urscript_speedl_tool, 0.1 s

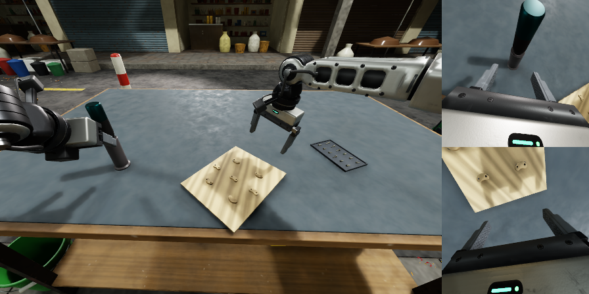R 148 296 432, -12 99 12, -68 -17 71, 110. L -303 236 320, -15 71 69, 98 0 21, 70. Base. Camera 375, 0 61 80, 100 0 0

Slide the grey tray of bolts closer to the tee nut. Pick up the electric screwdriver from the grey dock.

speedl(in_tool([-0.142, -0.090, -0.019, 0.10, -0.01, 1.37]), a=5) # right
rq_move(0) # right
speedl(in_tool([0.000, 0.000, 0.000, 0.00, 0.00, 0.00]), a=5) # left
rq_move(92) # left
set_base([0.000, 0.000, 0.00])
